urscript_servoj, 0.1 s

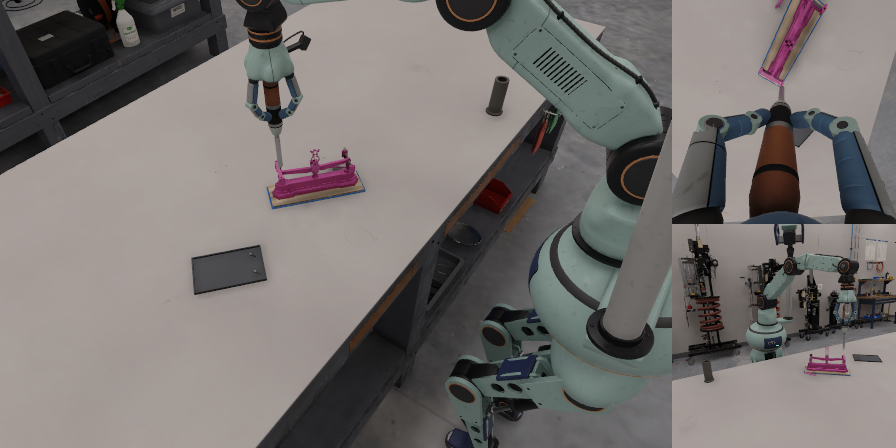R joints -16 41 54 -3 77 -125, 600 173 259, 0 0 -100, -79 62 0, 22, tips 0 -25 144, 15 7 142, -15 7 142. Torso joints 253. Base. Camera -11 782 836, 41 -55 -73, -80 -60 -1
servoj([-0.2846, 0.7119, 0.9341, -0.0497, 1.3446, -2.1819])
rq_move(215)
set_thumb([0.000, -0.025, 0.144])
set_index([0.015, 0.007, 0.142])
set_middle([-0.015, 0.007, 0.142])
set_torso([0.253])
set_base([0.000, 0.000, 0.0000])

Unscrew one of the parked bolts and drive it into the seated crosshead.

servoj([-0.2847, 0.7120, 0.9372, -0.0501, 1.3409, -2.1816])
rq_move(242)
set_thumb([-0.001, 0.003, 0.129])
set_index([-0.002, -0.007, 0.129])
set_middle([0.006, -0.014, 0.123])
